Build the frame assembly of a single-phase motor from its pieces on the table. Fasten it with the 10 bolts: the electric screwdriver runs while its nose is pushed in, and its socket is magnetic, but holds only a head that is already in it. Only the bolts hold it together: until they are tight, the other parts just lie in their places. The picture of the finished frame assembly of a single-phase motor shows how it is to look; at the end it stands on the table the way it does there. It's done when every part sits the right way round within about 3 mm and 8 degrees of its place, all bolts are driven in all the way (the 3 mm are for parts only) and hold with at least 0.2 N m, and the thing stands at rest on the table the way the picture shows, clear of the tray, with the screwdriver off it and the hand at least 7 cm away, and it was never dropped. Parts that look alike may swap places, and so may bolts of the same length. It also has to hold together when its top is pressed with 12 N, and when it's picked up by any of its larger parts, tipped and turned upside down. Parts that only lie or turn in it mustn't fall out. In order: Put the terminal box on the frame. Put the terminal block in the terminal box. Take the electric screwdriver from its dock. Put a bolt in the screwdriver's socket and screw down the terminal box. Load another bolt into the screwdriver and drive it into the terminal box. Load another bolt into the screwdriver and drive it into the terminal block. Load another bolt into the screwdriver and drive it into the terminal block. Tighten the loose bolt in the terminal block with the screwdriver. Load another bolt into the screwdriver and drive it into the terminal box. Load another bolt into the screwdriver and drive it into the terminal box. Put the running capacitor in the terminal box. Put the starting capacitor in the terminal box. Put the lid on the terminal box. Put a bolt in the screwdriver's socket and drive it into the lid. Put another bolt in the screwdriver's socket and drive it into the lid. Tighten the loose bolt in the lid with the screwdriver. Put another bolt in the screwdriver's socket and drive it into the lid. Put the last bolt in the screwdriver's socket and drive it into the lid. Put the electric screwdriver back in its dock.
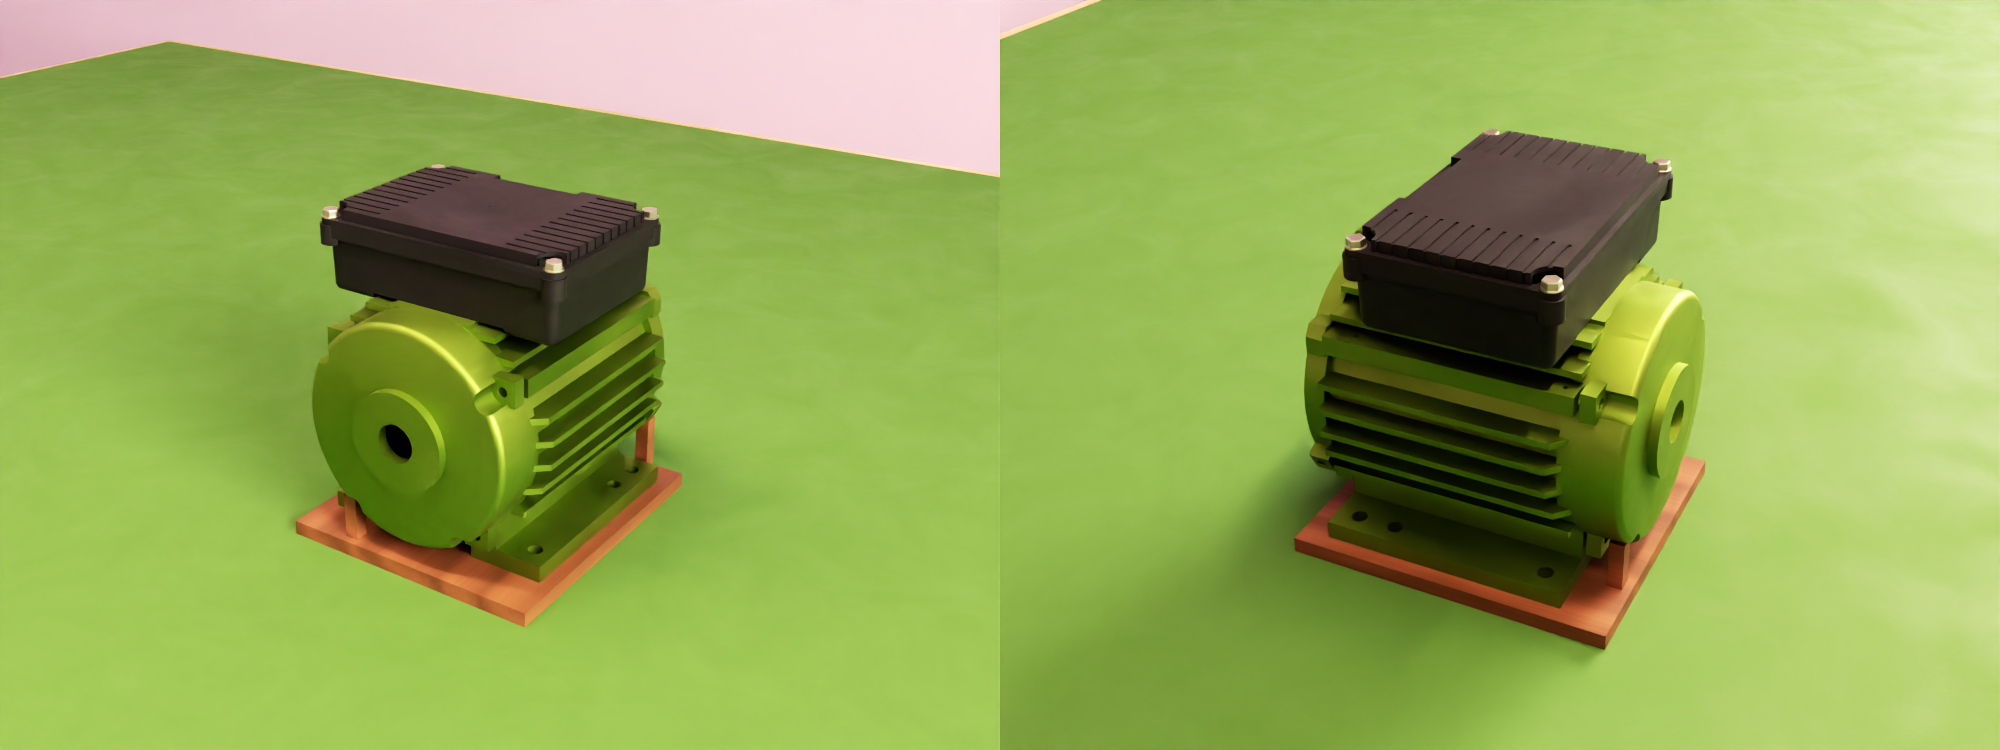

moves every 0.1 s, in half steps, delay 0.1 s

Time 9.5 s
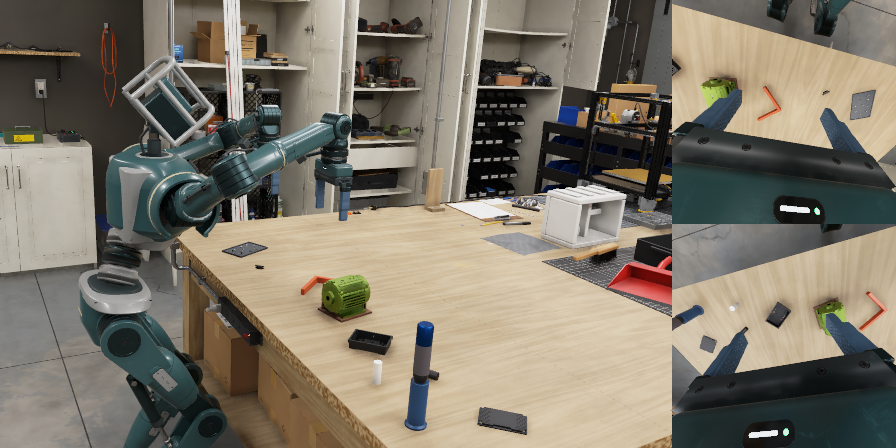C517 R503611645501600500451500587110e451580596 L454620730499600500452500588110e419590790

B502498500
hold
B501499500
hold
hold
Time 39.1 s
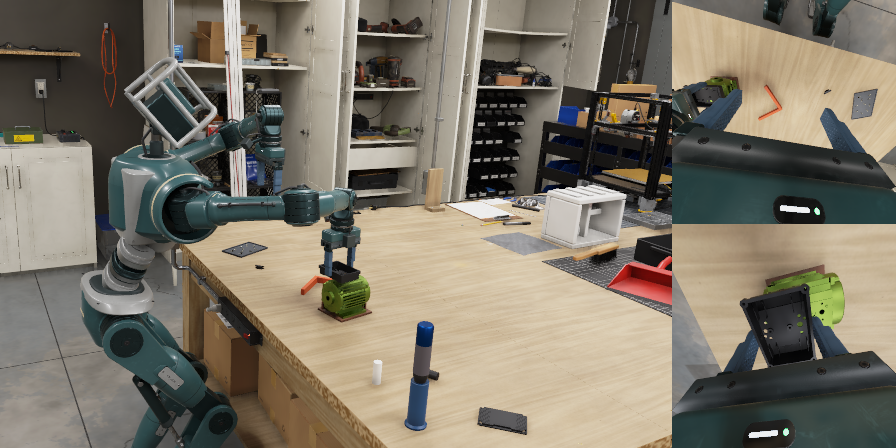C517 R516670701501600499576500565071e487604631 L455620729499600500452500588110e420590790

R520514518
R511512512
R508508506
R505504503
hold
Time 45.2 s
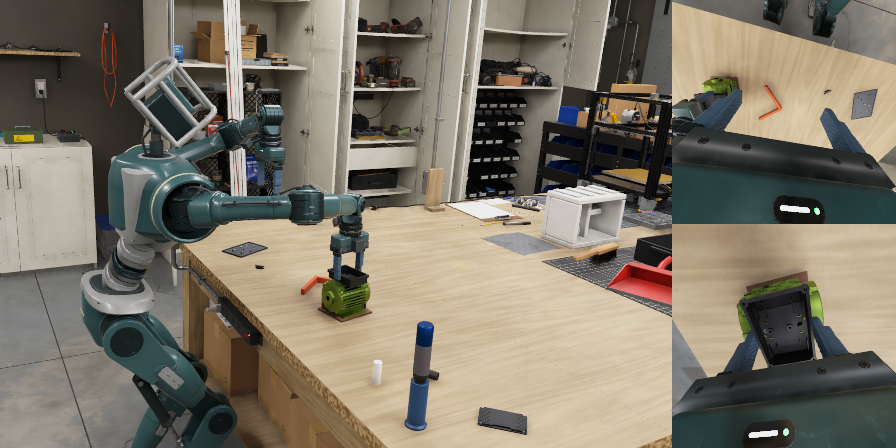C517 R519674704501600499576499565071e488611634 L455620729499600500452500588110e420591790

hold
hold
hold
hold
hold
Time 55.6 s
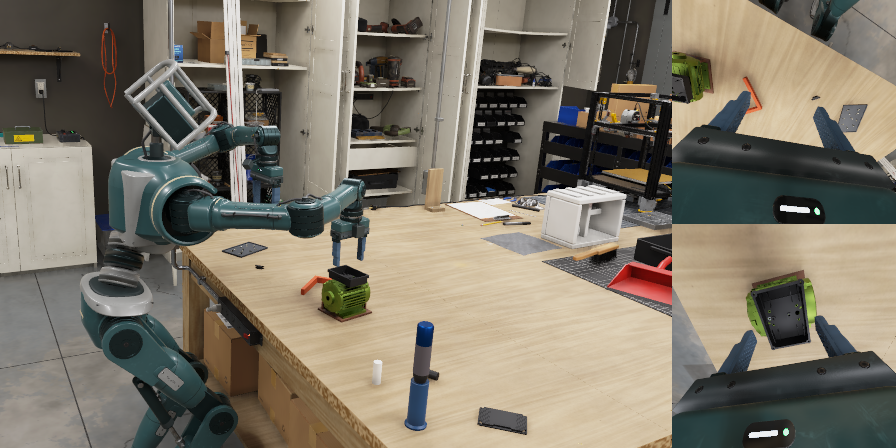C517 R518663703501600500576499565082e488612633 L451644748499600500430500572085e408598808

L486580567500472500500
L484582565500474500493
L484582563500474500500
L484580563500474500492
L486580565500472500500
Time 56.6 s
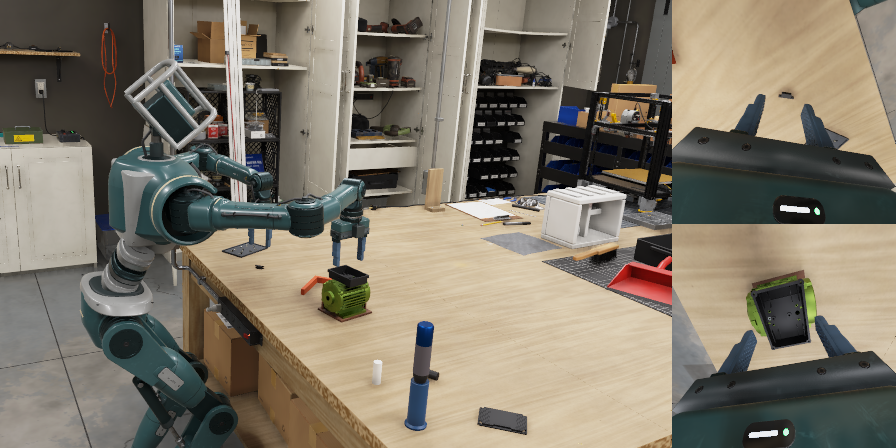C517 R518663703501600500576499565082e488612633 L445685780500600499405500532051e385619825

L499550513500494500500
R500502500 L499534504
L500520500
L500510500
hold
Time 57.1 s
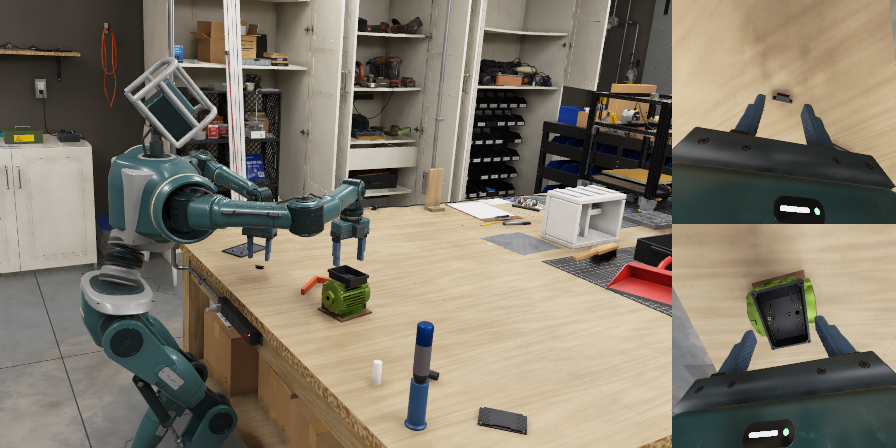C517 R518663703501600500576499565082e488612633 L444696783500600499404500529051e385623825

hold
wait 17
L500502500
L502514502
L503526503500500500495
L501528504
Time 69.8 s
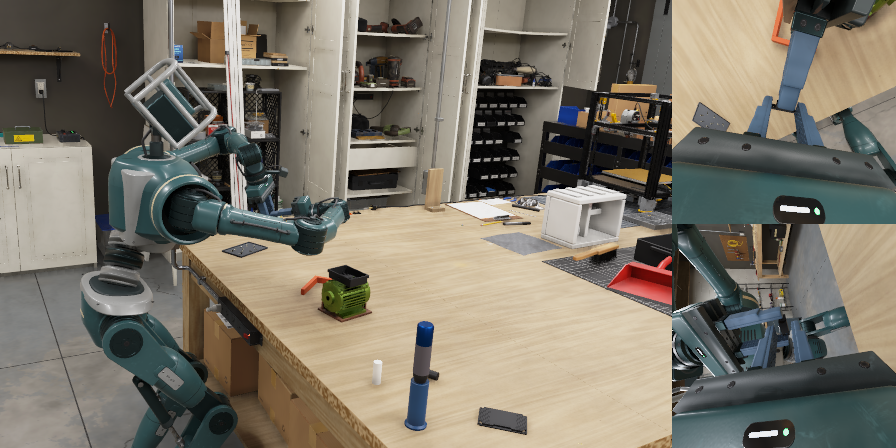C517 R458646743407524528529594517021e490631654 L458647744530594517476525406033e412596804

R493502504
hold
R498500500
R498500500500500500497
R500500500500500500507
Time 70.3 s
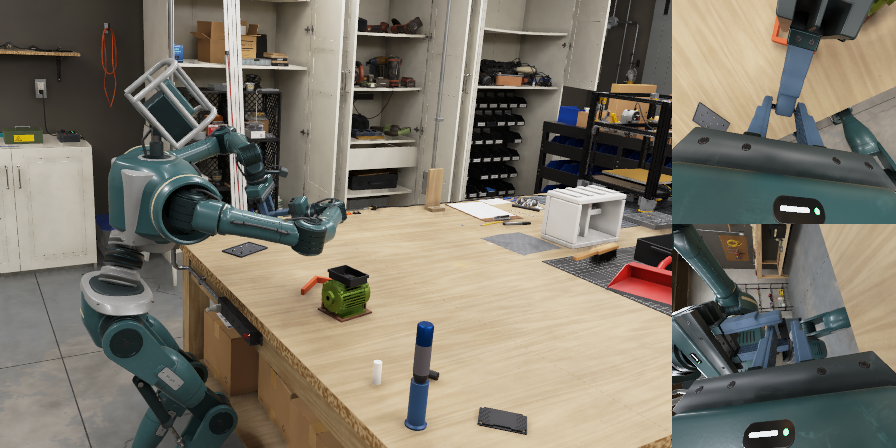C517 R457646744407524528529594517018e490631654 L458647744530594517476525406033e412596804

hold
R500500500500500500490
hold
hold
hold
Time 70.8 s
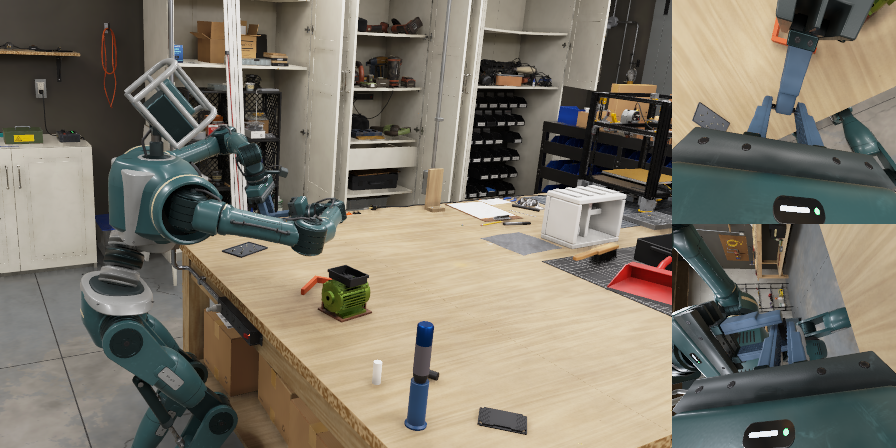C517 R457646744407524528529594517010e490631654 L458647744530594517476524406033e412596804

hold
R500500500500500500497
R500500500500500500497
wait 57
L500500500500500500514
L500500500500500500513
hold
hold
hold
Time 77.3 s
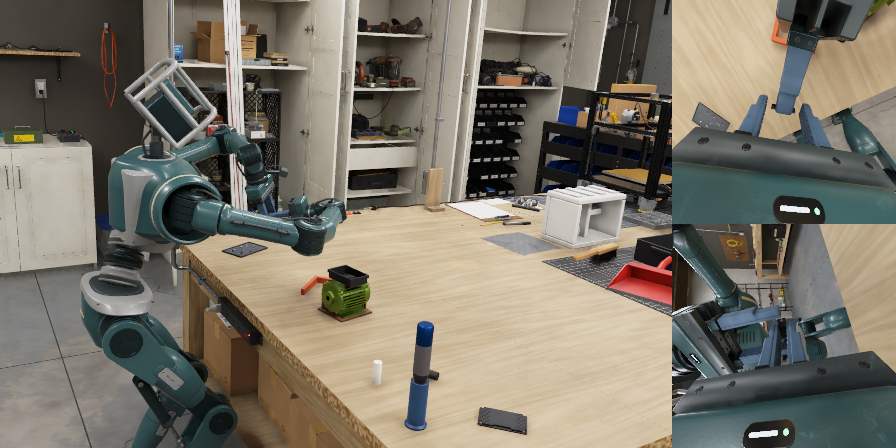C517 R457647744407524528529594517010e490631654 L458647744530594517476524406046e412596804

L496488499
L491472496
L484452491
L481436490
R509498496500502498500 L482436492
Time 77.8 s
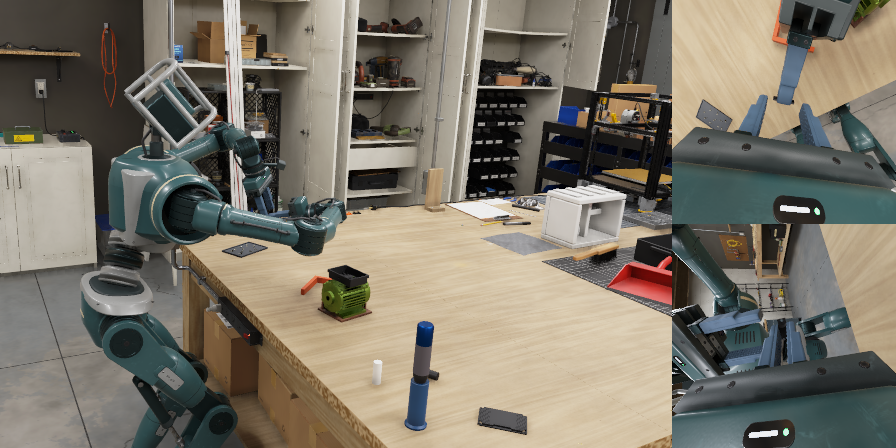C517 R457646744407524528529594517010e490631654 L455638742531594517476524406046e411591803

R523494491502502498500 L486450493
R541498483503506487500 L490468494
R553508474504514472500 L495482495
R563516463501522461500 L497490497
R570520457498524455500
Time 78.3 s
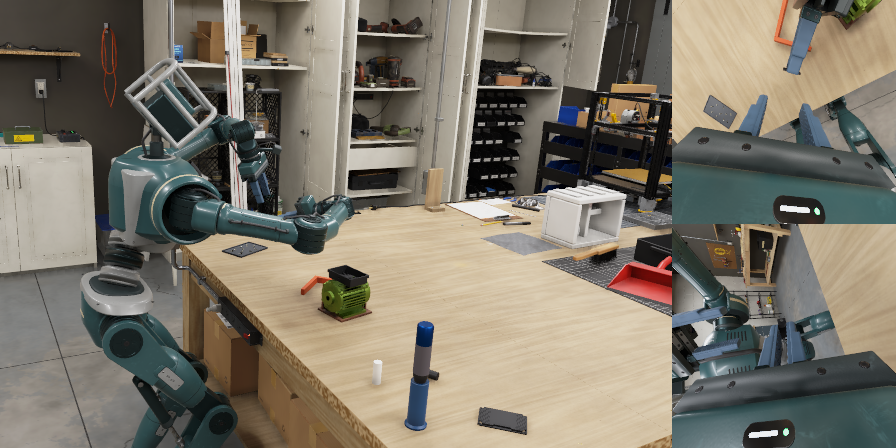C517 R470648737419543540551585513010e490626645 L452630741530594517476524406046e410587801

R574522455491526453500
R577520452485528452500e489450433
R577518450479530453500
R581518449473532455500
R578518447466534458500
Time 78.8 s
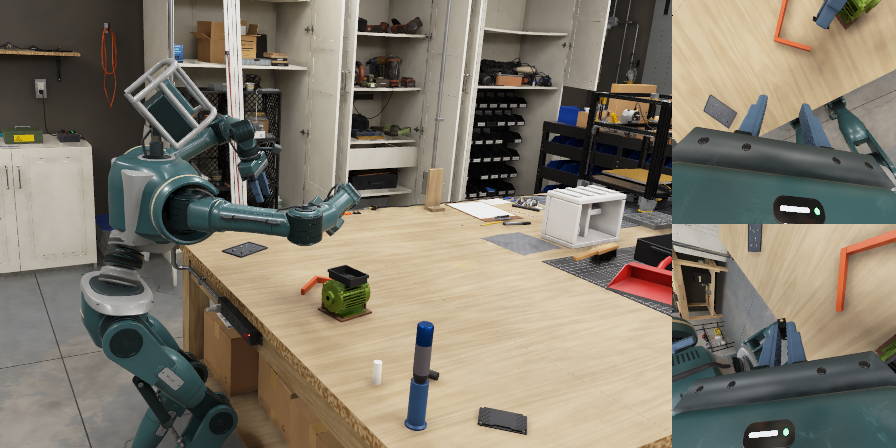C517 R489652725453575546580559486010e487614629 L452630741530594517476524406046e410587801

R578518445461536464500
R578516445458538468500
R579514443455542471500
R575516442452542476500
R571518441449544481500
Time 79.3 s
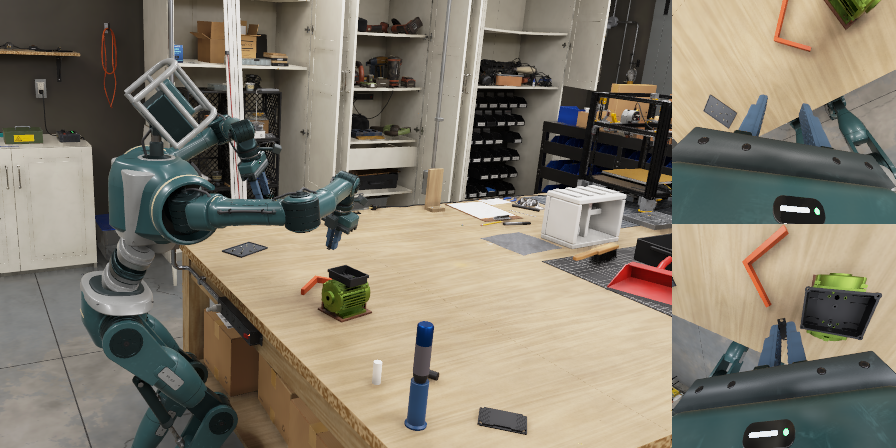C517 R510656709491597521578520441010e486606628 L452630741530594517476525406046e410587801

R554530451459536489500e507480533
R534546470474524494500
R517550486487512497500
R505544495494504499500
R500530500
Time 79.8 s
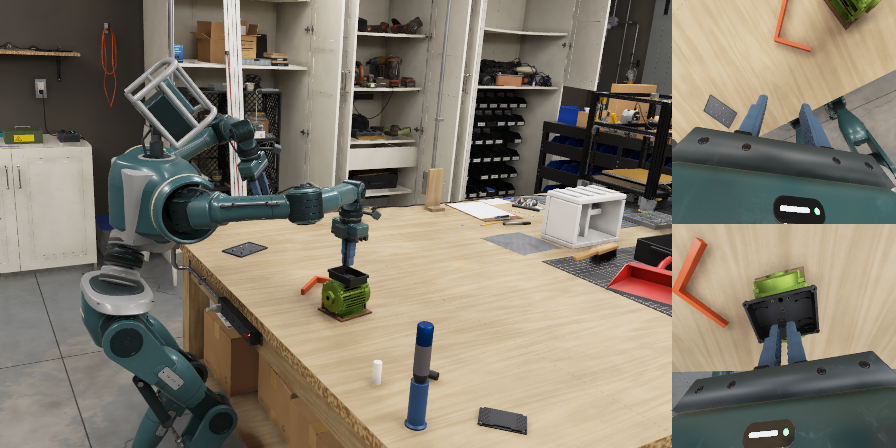C517 R518666702499600500565501424010e487605634 L453630741530594517476525406046e410587801

R498518500
R500510502
hold
hold
hold
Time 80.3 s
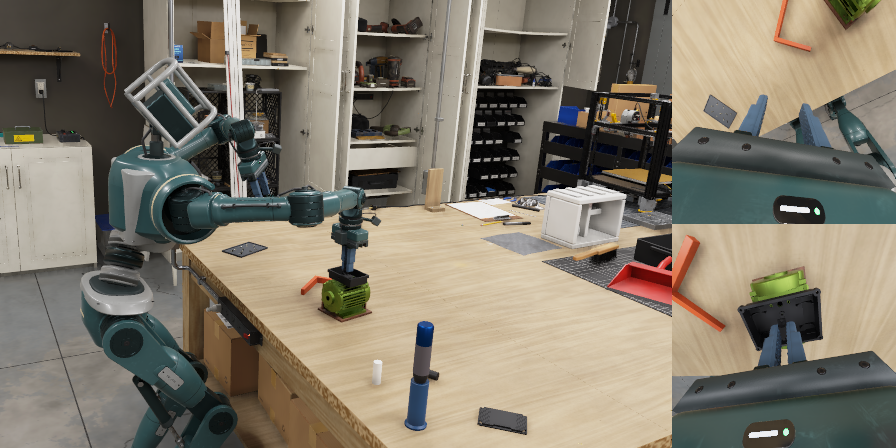C517 R518669702499600500565501424010e488606634 L453630741530594517476524406046e410587801

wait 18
R500504500
R500508500
R500510498
R498512498
R498512500
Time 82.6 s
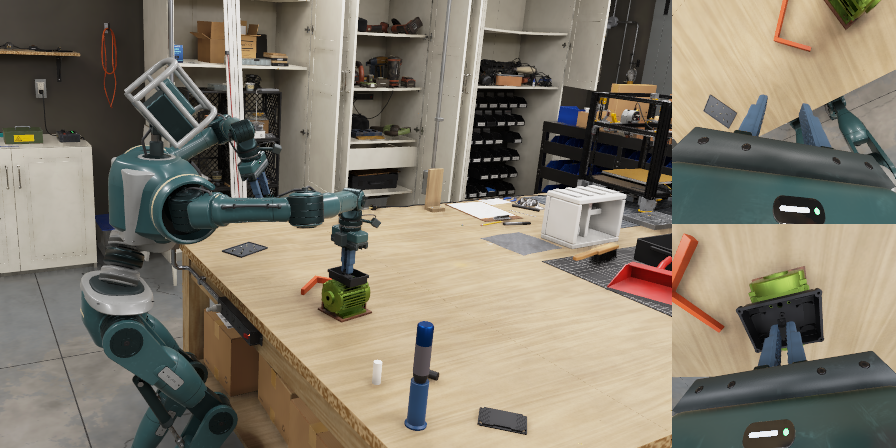C517 R518671702498600500565501424010e488607634 L453630741530594517476524406046e410587801

R500512500
R502510500
R502510500
R500510500
R500508500
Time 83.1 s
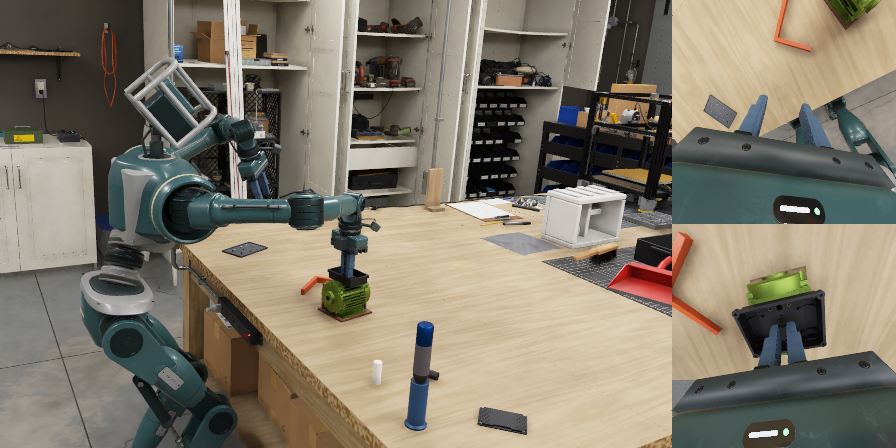C517 R518674702498600500565501424010e488608634 L453630741530594517476524406046e410587801

R500506500
R500506500
hold
R500500500
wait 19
R500500500500500500506
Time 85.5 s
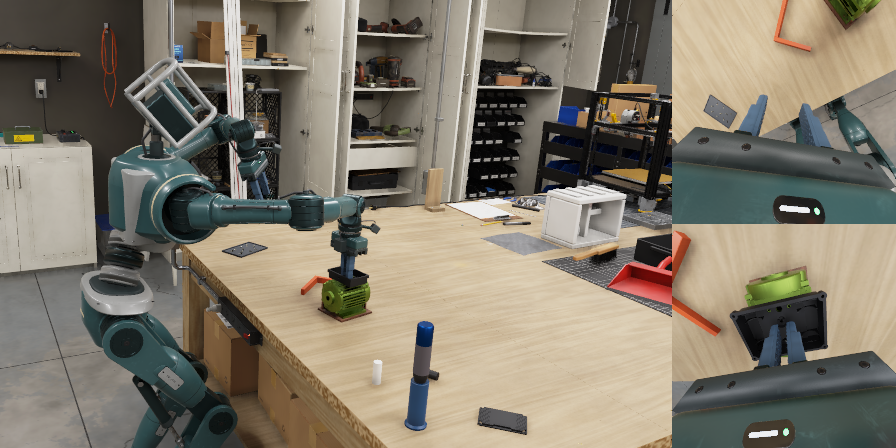C517 R518675702499600500565501424010e488609634 L452630741530594517476524406046e410587801

hold
hold
hold
R500498500
R500486500
R500474500
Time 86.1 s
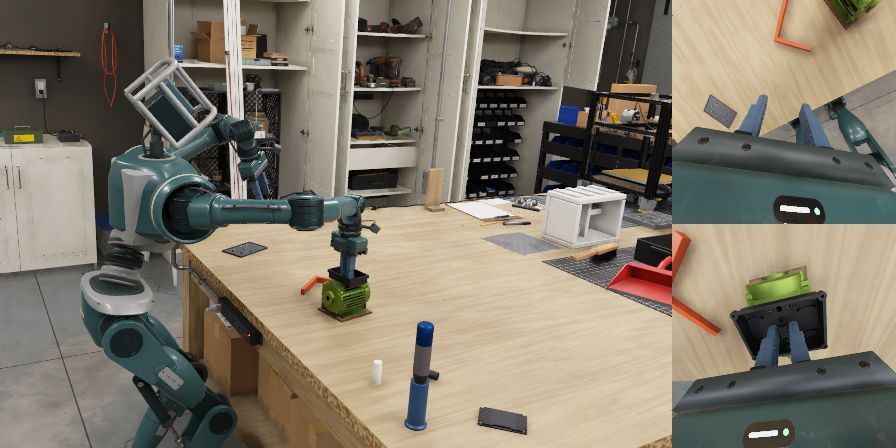C517 R518674702498600500565501424016e488608634 L453630741530594517476524406046e410587801

R500464498
R500460498
R500462500
R500468502
R500478502
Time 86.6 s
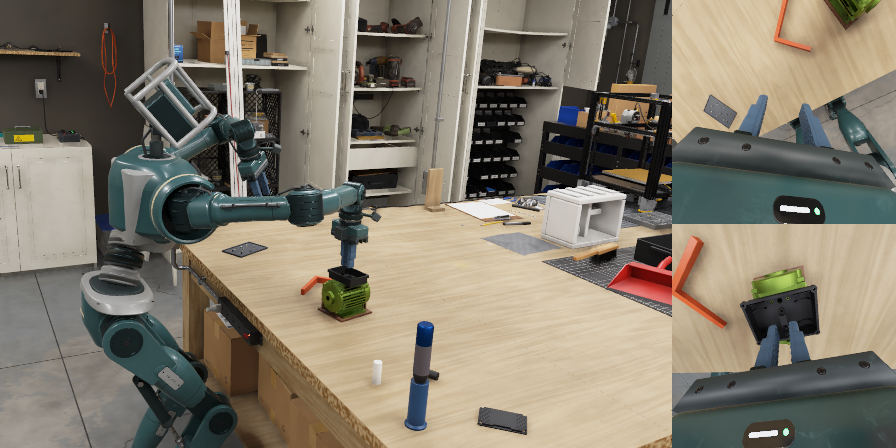C517 R518664702499600500565501424016e487605633 L452630741530594517476524406046e410587801

R502488500
hold
R500498500
hold
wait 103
B500497500
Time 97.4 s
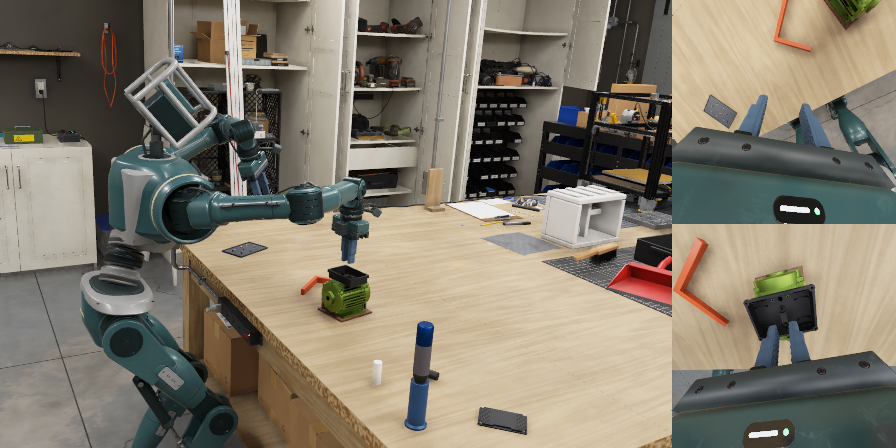C517 R518662702499600500565501424016e487604633 L453630741530594517476524406046e410587801

B500492500
B499486500
B499481500
B499476500
B499472500
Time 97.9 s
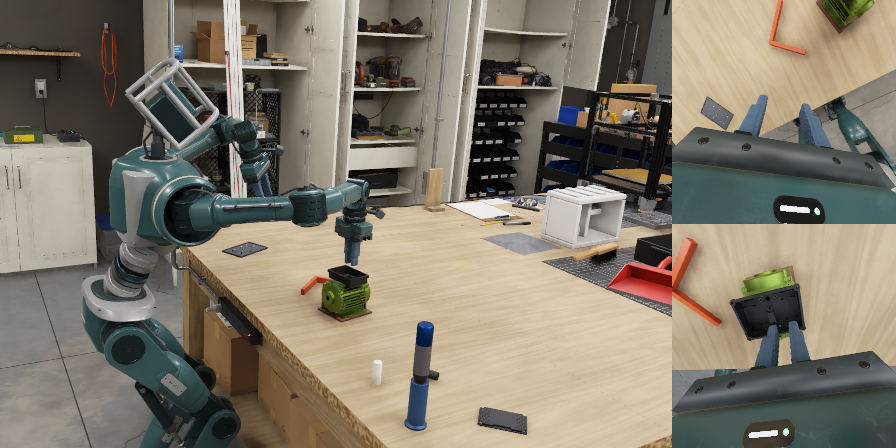C517 R522662695499600500565501424016e491604626 L456630734530594517476524406046e413587794

B498469500
B498466500
B498464500
B498464500
B498464500
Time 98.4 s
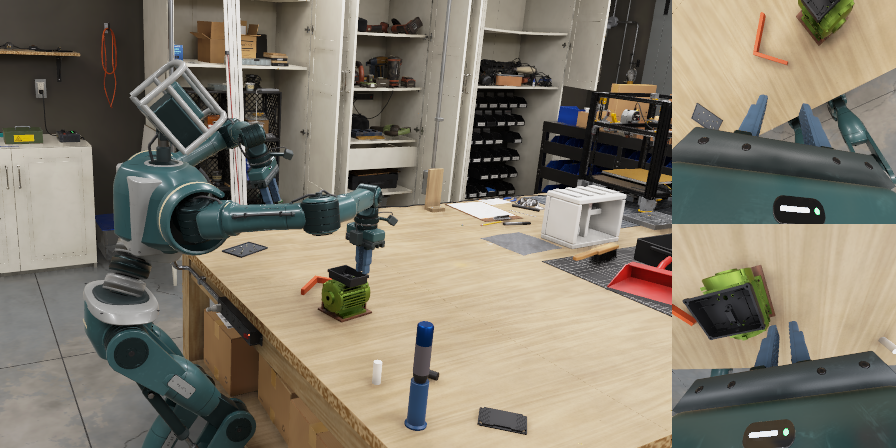C517 R531662676498600500565501424016e499604610 L465630715530594517476524406046e421587778

B498464500
B498465500
B499468500
B499470500
B499474500
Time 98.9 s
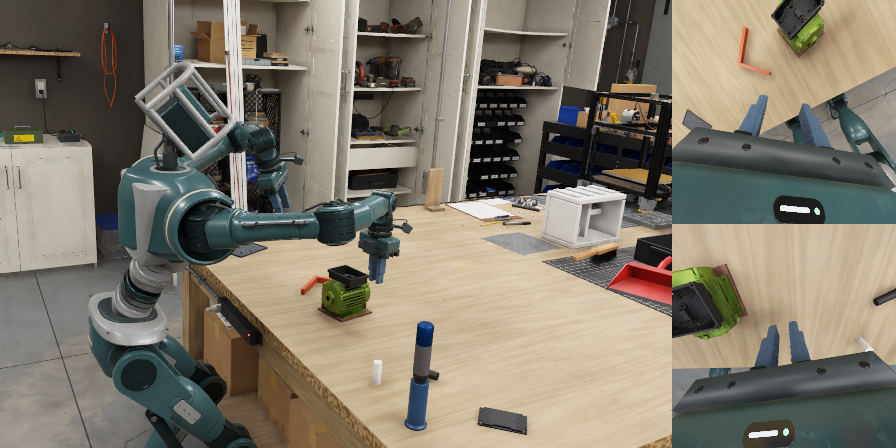C517 R539663661498600500565501424016e507604594 L473630700530594517476525406046e430587762

B499478500
B499483500
B499489500
B499494500
hold
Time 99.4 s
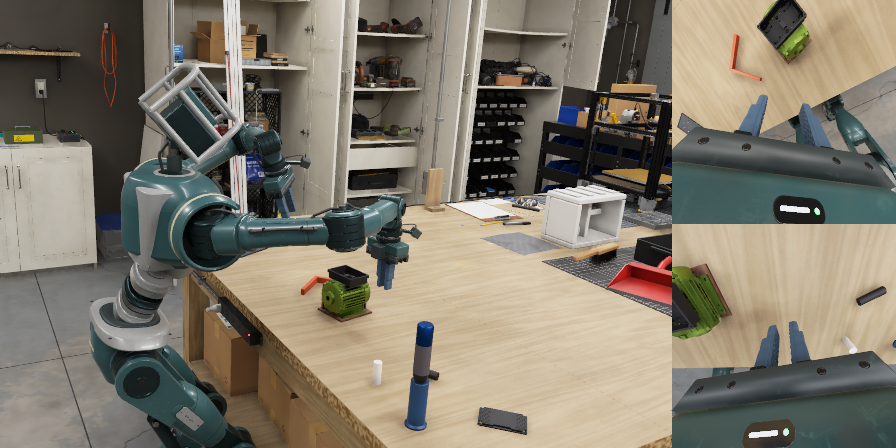C517 R541662654498600500565501424016e510604586 L476630693530594517476525406046e433587754

hold
hold
hold
hold
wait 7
R501498494500496500505
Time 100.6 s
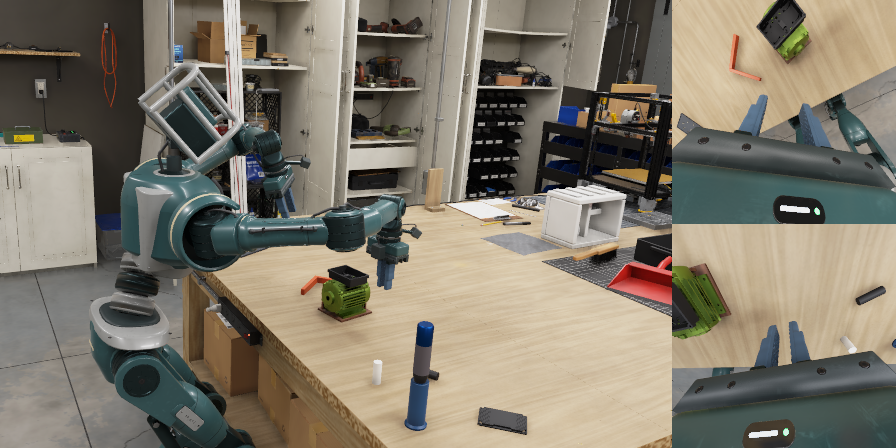C517 R541662655499600500565501424016e510604586 L476630694530594517476524406046e433587754

R503492479500488500500
R507486457500478500500
R509480432500464500500
R510474416500452500506
R511468405500446500500
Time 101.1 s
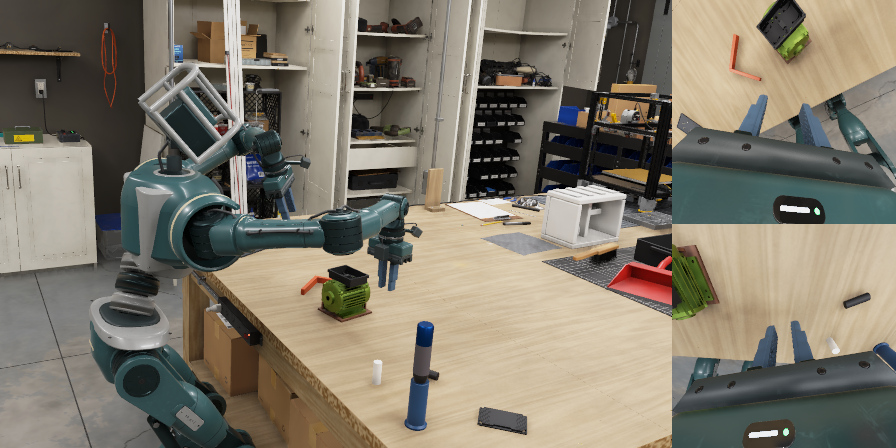C517 R543658641499600500582501443027e507605575 L476630694530594517476524406046e433587754

R512468399500444500505
R515470396500444500500
R517470396500444500505
R520470397498442500500
R520468397498442500504
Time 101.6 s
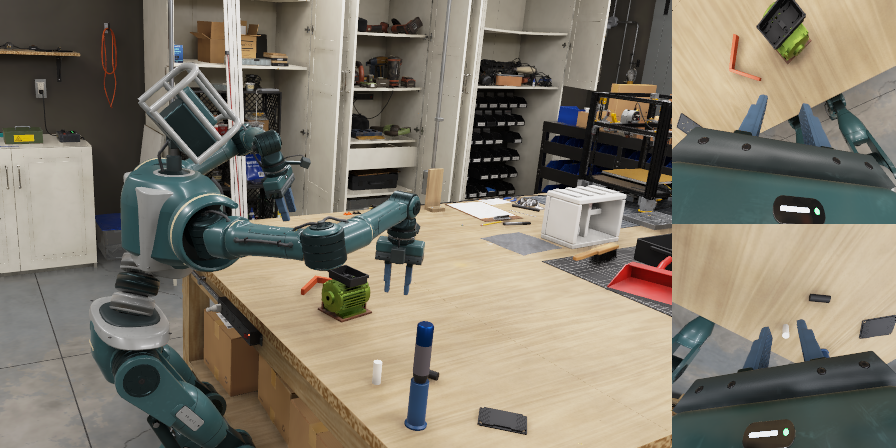C517 R548650614500600499600500492037e497607559 L476630694530594517476524406046e433587754

R518466399500442500500
R516466400500442500505
R514464400498444500500
R512464399498444500505
R512466397500442500500
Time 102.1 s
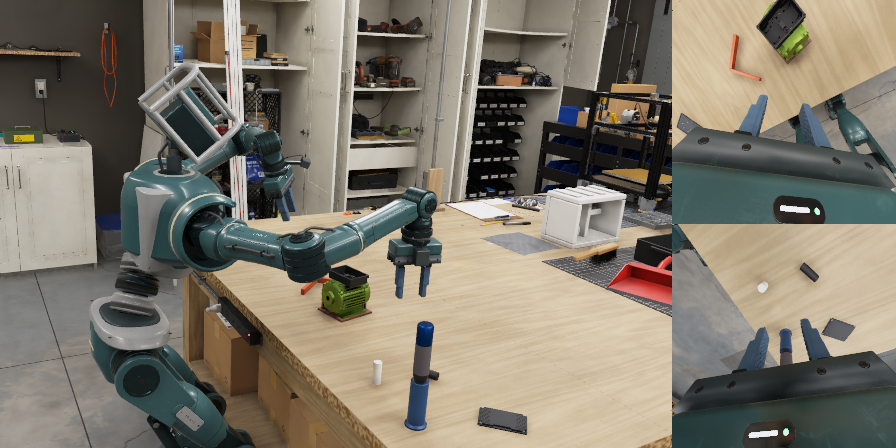C517 R551641590500600499592501538050e490609550 L476630694530594517476524406046e433587754

R510468397500442500505
R508468398498442500500
R507476406498446500500
R508494424498458500500
R507510447498470498500
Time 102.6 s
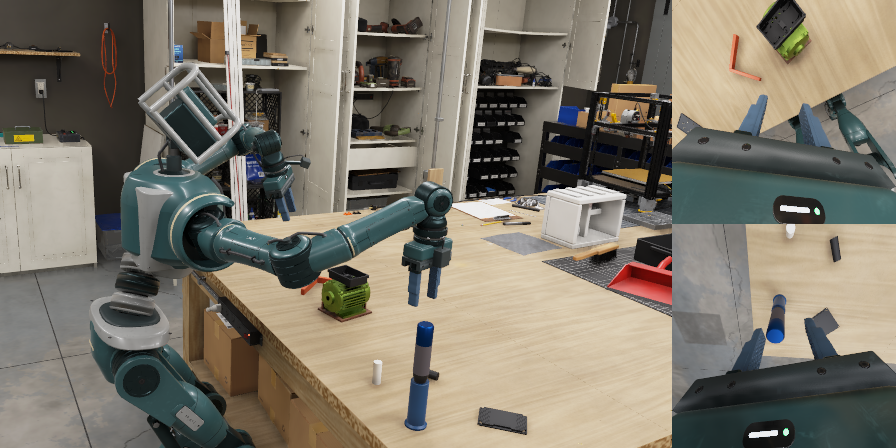C517 R553634564500600499562500579056e486610547 L476630694530594517476524406046e433587754

R505524476500484498500
R503528495500494500505
R502522502
R502514502
R500506500500502500497
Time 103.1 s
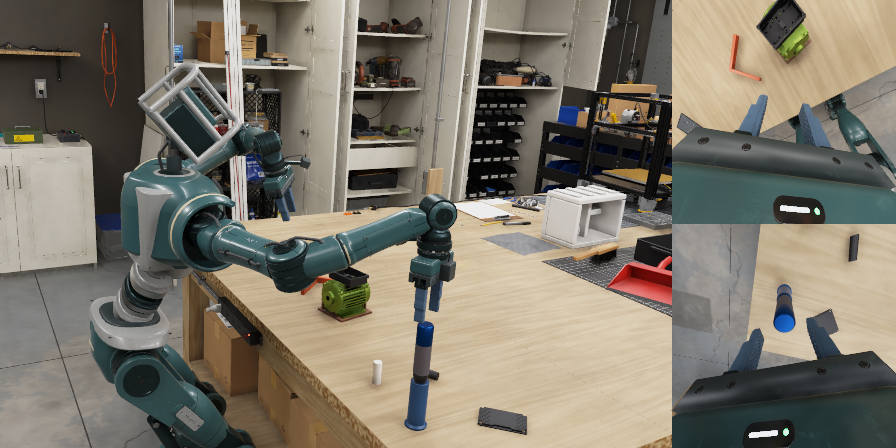C517 R554639559500600499553501585061e485612546 L476630694530594517476524406046e433587754

hold
hold
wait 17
R500502500
R500516500
R500532500
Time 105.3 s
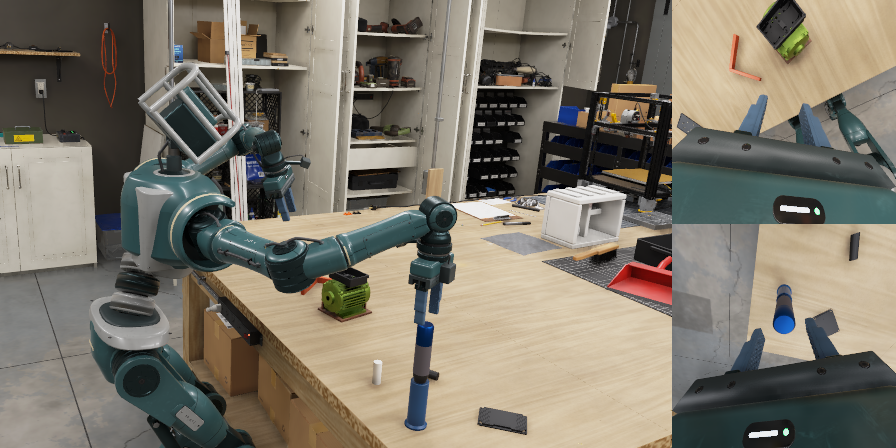C517 R554641559500600499554501584058e485612545 L476630694530594517476524406046e433587754

R502544498
R502548500500500500493
R500556500
R500558500500500500495
R500548500
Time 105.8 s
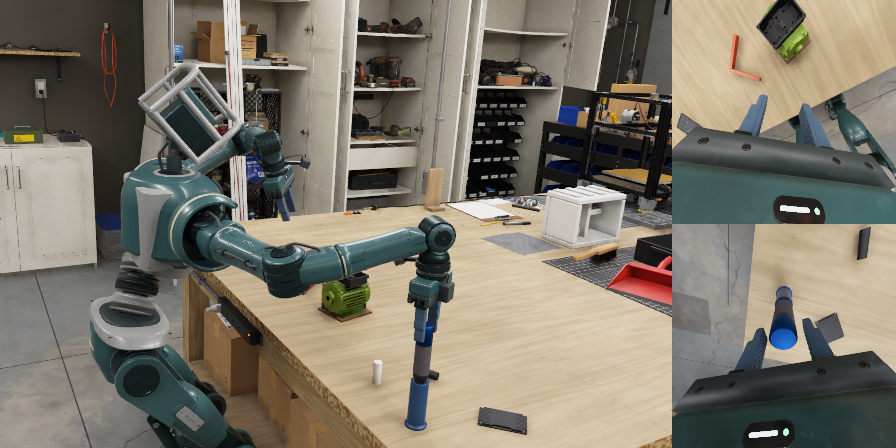C517 R554653559500600499554501584047e482615543 L476630694530594517476524406046e433587754

R500536500
R500522500
R500512500
hold
R500502500500500500503
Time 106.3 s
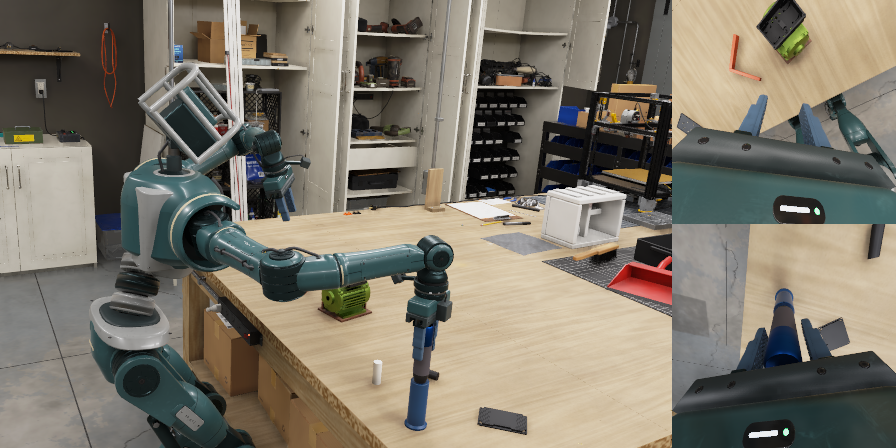C517 R554660559500600499554501584047e481616543 L476630694530594517476524406046e433587754

R500500500500500498495
hold
hold
R500500500500500500460
R500500500500500502460
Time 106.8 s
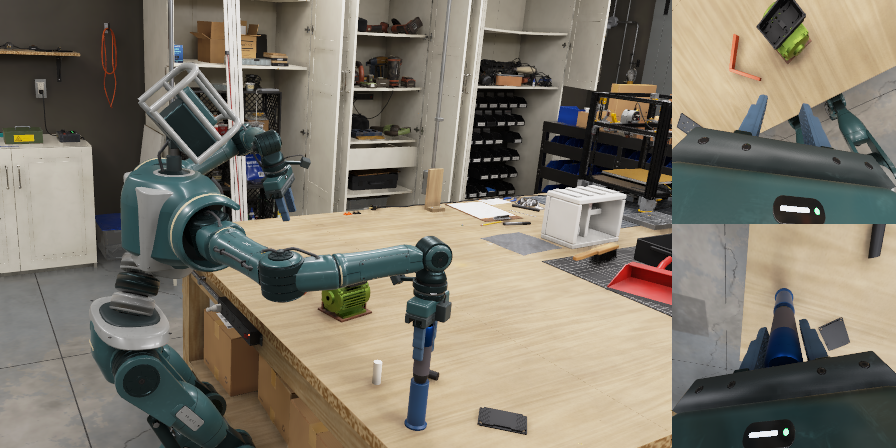C517 R554660559501600499554501584038e481616543 L476630694530594517476524406046e433587754

R500500500500500502465
hold
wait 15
R500498500 L498500502500502500500
R500486498 L492500512498512502500
R500470498 L486502528498524502500
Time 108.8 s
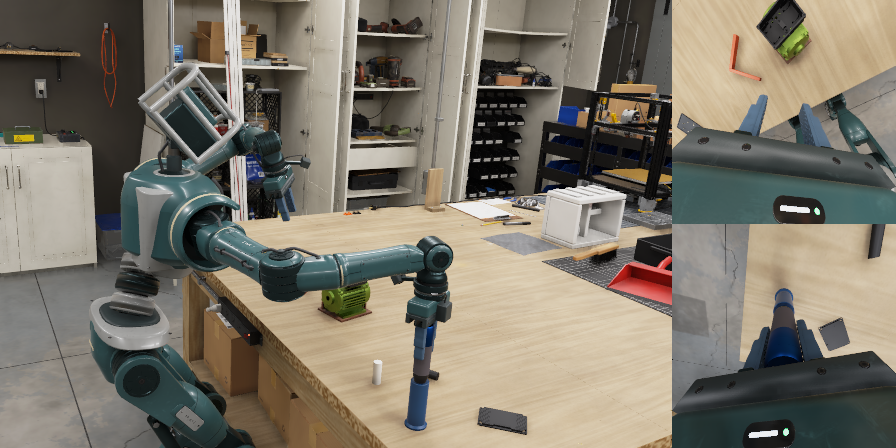C517 R554660559500600499554501584035e481616543 L475630694530594516474524407046e432588756

R500454500 L475504551497542507500
R500446502 L466506569498558509500
R500436502 L457508582498570511500
R502430502 L453508584499572513500
R500432502 L461506572500562510500
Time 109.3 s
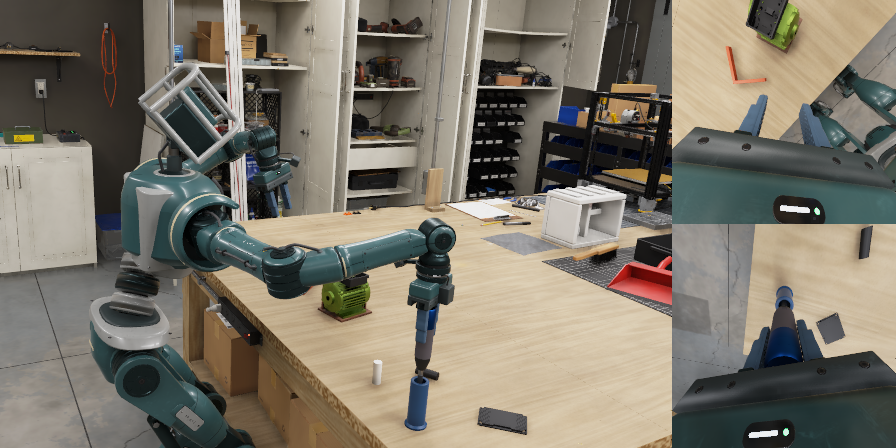C517 R554647559500600499554501584035e484613545 L467631710527596500432519429046e413600774

R498440502 L472504556502546508500
R496444501 L475502545504538507500
R497446503e506474509 L477502542504536507500
R495448522500496498500e499462506 L470504558504548507500
R488448546500492498500e497456505 L461506581504566509500
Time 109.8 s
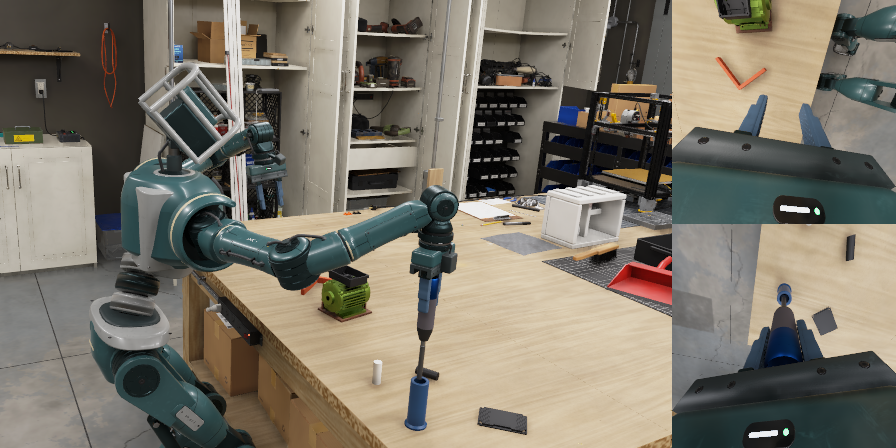C517 R554632559500600499554501584035e486607547 L459632724518598491408514465046e400607780

R480460574500490500500 L453508593507574511500e423512515
R477476597500488500500e504478509 L450504595510578508500e423498511
R477492606500486500500 L452504597512578508500e428496506
R478490610502484500500 L455504598512578506500
R475492608500484502500e515478521 L458504594512576506500e445502500
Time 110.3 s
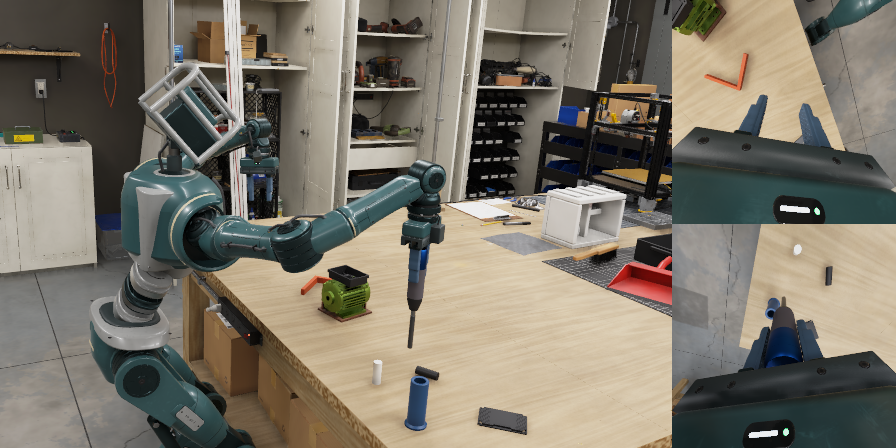C517 R548625585501600499543501590035e488602550 L445634752503600492408506539046e380609783

R471488609500484500500 L462502586511572504500
R470490603502484500500 L470504568511556502500
R470492603502484500500 L478506548508540500500
R472492605502486500500e521466540 L486502530506526499500
R473492609502486500500 L490500519504516499500
